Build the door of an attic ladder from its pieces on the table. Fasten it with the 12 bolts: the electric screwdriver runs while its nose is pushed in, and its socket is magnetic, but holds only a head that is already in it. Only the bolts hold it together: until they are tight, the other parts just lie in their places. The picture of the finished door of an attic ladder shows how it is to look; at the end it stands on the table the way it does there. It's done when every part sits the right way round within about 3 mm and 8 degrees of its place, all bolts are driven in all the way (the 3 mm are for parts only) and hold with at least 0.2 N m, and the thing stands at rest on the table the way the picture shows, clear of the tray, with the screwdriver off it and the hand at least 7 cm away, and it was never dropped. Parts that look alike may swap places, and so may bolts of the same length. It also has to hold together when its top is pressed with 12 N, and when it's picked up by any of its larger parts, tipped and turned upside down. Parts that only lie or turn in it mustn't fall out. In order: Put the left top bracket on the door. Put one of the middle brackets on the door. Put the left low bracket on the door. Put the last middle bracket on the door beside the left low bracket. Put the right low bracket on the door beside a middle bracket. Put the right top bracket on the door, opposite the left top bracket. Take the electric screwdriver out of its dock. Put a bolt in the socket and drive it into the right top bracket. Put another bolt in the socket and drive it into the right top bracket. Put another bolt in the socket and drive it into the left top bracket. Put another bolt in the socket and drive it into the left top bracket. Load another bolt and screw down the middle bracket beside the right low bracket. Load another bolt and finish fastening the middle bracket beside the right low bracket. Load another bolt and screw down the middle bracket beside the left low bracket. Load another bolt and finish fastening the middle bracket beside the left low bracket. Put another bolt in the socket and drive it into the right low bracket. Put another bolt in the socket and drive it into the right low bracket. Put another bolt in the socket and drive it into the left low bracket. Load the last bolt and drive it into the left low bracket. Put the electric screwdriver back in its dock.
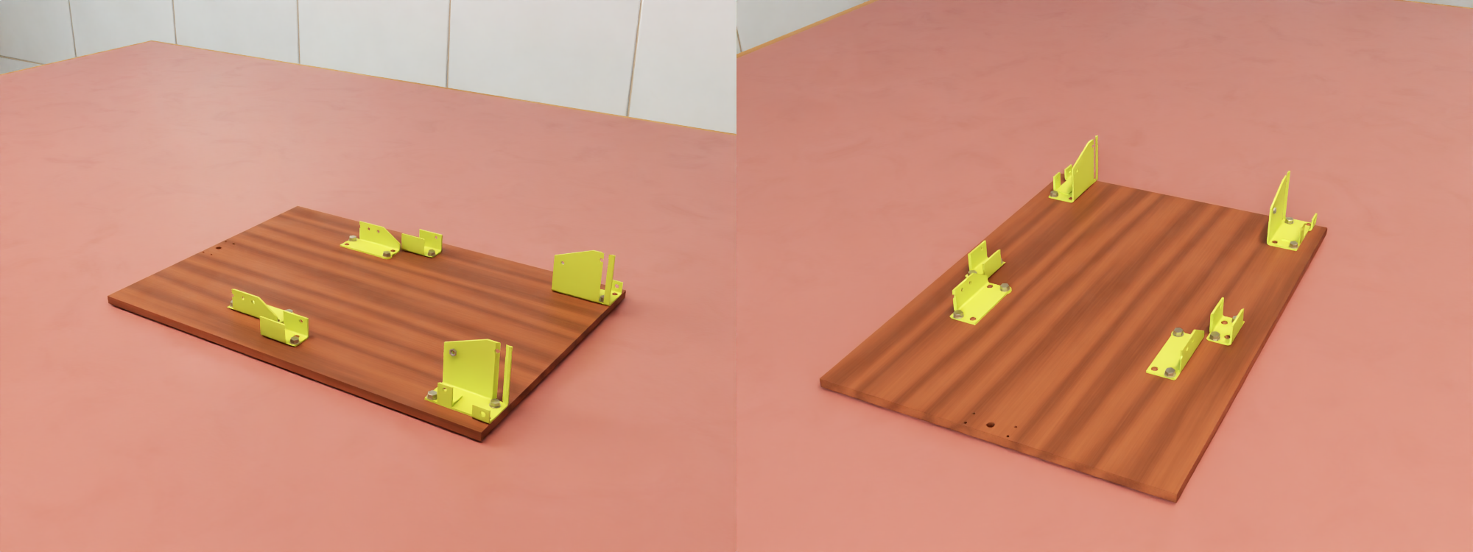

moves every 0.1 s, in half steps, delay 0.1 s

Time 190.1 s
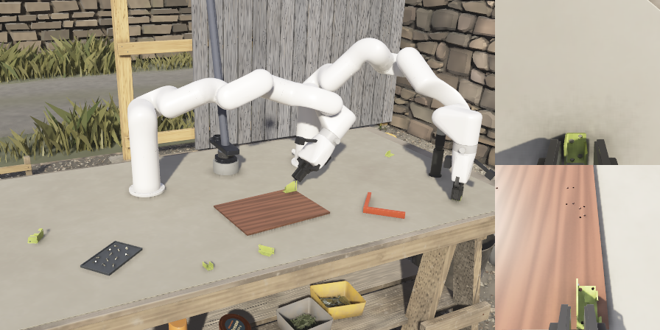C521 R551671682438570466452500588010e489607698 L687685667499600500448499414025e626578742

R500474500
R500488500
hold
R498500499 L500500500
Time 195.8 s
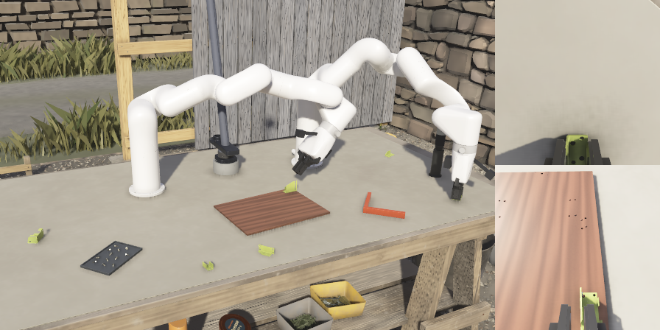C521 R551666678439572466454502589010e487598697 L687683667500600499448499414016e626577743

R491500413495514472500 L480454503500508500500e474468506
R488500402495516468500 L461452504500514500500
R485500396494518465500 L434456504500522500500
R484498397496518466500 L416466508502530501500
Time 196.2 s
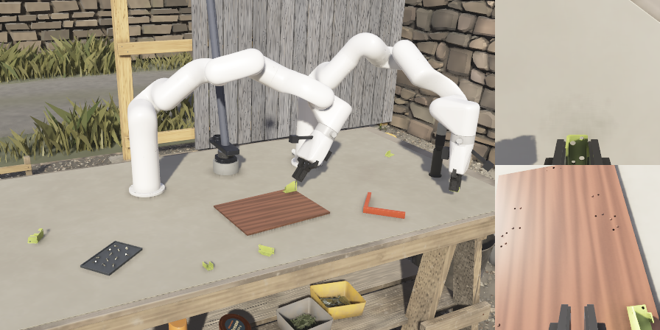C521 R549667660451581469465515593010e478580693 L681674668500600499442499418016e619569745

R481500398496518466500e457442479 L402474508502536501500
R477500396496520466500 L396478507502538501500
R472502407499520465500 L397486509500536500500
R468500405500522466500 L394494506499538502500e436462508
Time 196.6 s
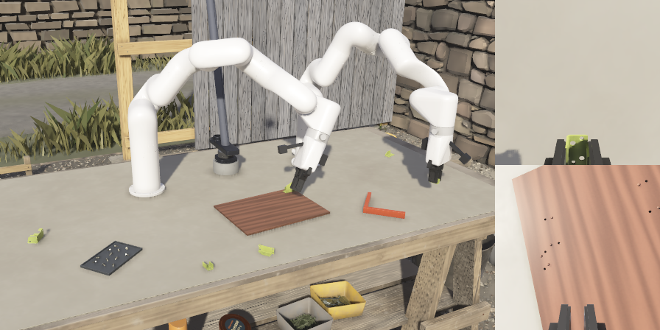C521 R545667639467590472483523596010e470569688 L661668670500600500424500435016e607559750

R464500405502522467500 L397498500499538502500
R461502410501522469500 L396498498501538503500
R456500410502522467500 L395500497502538501500
R453500415504520468500 L394498489500540500500e426474489
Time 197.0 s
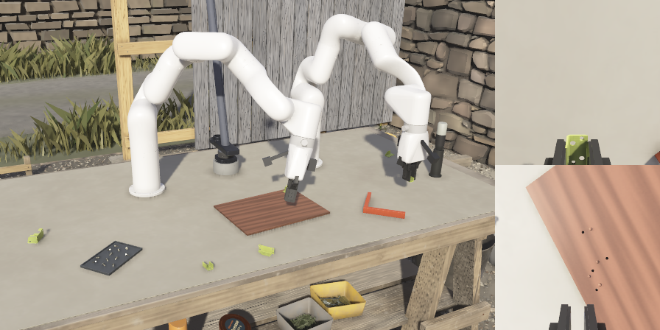C521 R537667620484596477504524597010e462562682 L639668670500600500409500459016e593552750

R446498411506522469500 L390502488499540502500e430480491
R446500415507522470500 L394502485499540502500e462490507
R439502416507524470500 L395502483502540501500
R435502414510524469500 L392498477500542500500
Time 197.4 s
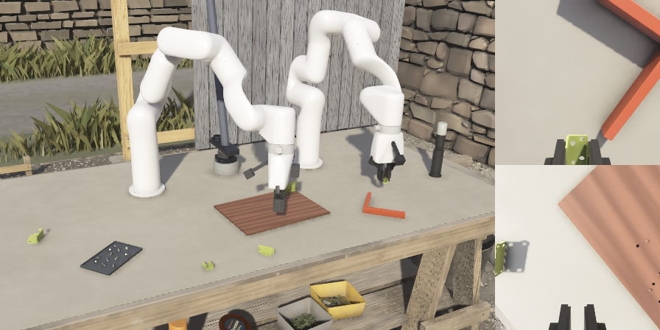C521 R526667602502598482524517596010e454558674 L617668667500600500401500487016e584550750

R441504424511522472500 L395498472500542500500
R446508429510520474500 L398498466499540502500
R455516441507516479500 L395498458499542502500e483498472
R471522457506510485500 L401500459500540500500
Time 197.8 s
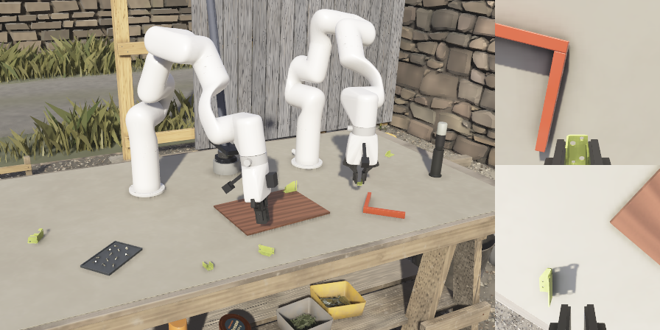C521 R513668586519597487541504591010e450558667 L595668661500600500401500517016e582549748

R491524479504506493500 L402500458500540500500
R496520486502504496500 L405498452500540500500e384500454
R502512496 L407498449500540500500
R500508500 L407500444499540502500
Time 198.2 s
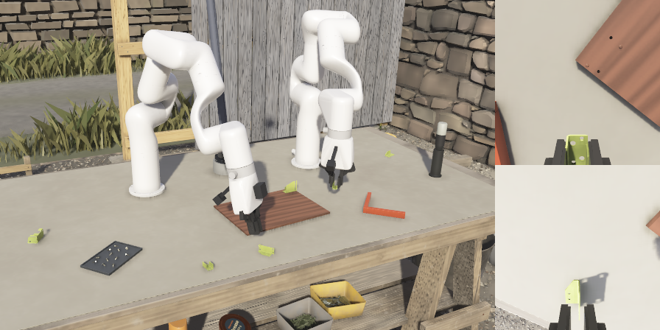C521 R511673582523597489545499589010e451560663 L575668651501600500411500545016e561550738

L412500445499538502500
L413500443499538502500e432524465
L411502442500538500500
L417502443500536500500
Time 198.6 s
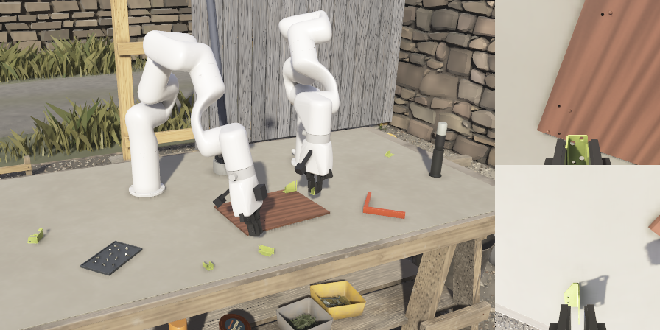C521 R511673582523597489545499589010e451560663 L555668640500600501427500568016e546555730

L421502440499534502500
L426506443499532502500
L441516454499526502500
L455522466500520500500e470530472
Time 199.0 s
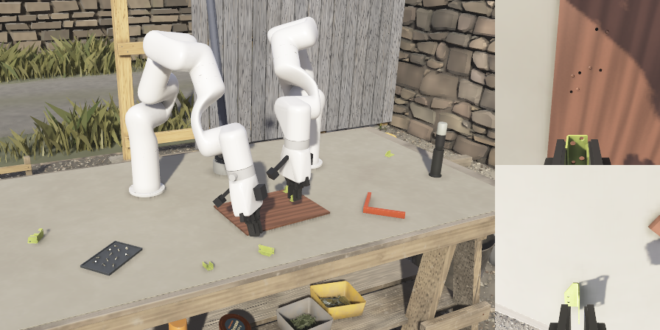C521 R511673582523597489545500589010e451560663 L539669628500600501446499584016e538561722

L478524481498510499500
L491518491497504501500
L501512498
hold
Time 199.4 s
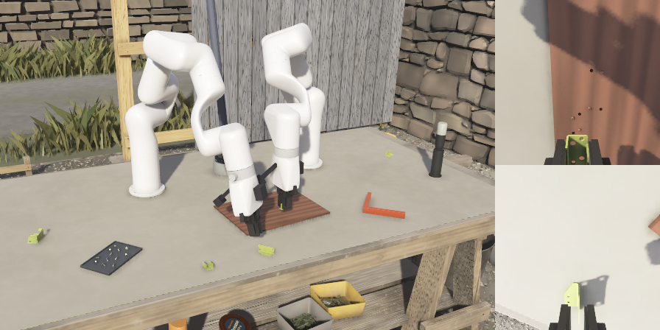C521 R511673582523597489545500589010e452560663 L535673625500600500451500587016e536564719

hold
hold
hold
hold
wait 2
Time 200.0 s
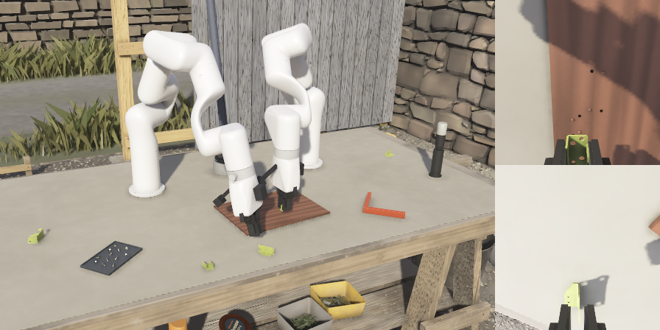C521 R511673582523597489545500589010e452560663 L535674625500600500451500587016e536564719

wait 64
L501506498
L501512498
L500520500
L500524500
L502524501
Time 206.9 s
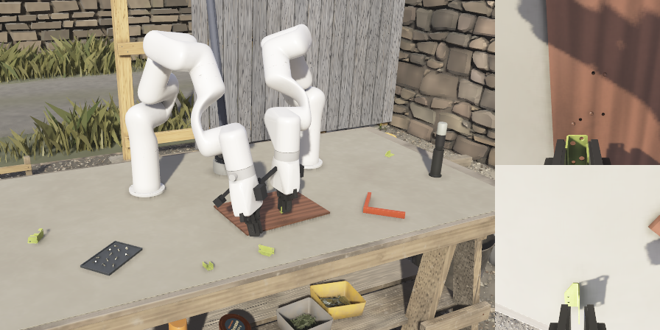C521 R511673582523597489545500589010e452560663 L535677625500600500451500587016e535566718

L502520501
L498514499
L500514500
L498510499
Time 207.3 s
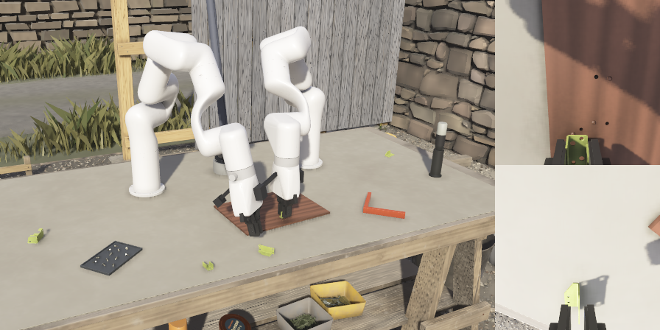C521 R511673582523597489545500589010e452560663 L535681625500600500451500587016e534567716

L500508500
L500506500
L502506501
L504504502
